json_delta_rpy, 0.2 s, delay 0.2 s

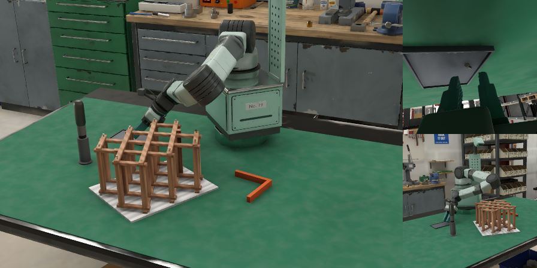R 373 -111 38, 63 -28 -73, 42 91 1, 25. Camera 739 1894 896, -27 -88 -40, -95 31 -3

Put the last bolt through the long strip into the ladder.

{"arm": {"position": {"x": 0.0, "y": 0.5, "z": -2.2}, "rotation": {"roll": -0.1, "pitch": -1.1, "yaw": 1.4}}}
